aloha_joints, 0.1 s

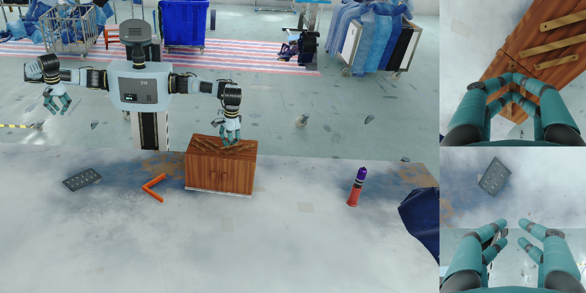R joints 119 64 -85 106 -68 115 -43, 402 -286 1062, 0 0 -100, 0 -100 0, 17, tips 18 -17 131, 19 17 131, -19 16 131, -19 -17 131. L joints 105 59 -82 62 -93 112 -146, 516 471 1006, 0 0 -100, -86 -51 0, 0, tips 18 6 128, 19 -6 128, -19 -6 128, -19 5 129. Torso joints 583. Base. Camera 1778 411 1832, -83 1 -56, -1 100 5
[1.833, 1.025, -1.439, 1.077, -1.620, 1.949, -2.556, 0.00, 0.018, 0.006, 0.128, 0.019, -0.006, 0.128, -0.019, -0.006, 0.128, -0.019, 0.005, 0.129, 2.070, 1.118, -1.484, 1.849, -1.188, 2.012, -0.747, 0.16, 0.018, -0.017, 0.131, 0.019, 0.017, 0.131, -0.019, 0.016, 0.131, -0.019, -0.017, 0.131, 0.583, 0.000, 0.000, 0.000]

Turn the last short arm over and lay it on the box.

[1.834, 1.023, -1.438, 1.080, -1.619, 1.951, -2.552, 0.00, 0.018, -0.015, 0.114, 0.019, 0.027, 0.104, -0.019, 0.026, 0.104, -0.019, -0.027, 0.104, 2.069, 1.123, -1.484, 1.848, -1.190, 2.013, -0.752, 0.16, 0.018, -0.017, 0.131, 0.019, 0.017, 0.131, -0.019, 0.017, 0.131, -0.019, -0.017, 0.131, 0.583, 0.001, 0.046, 0.000]
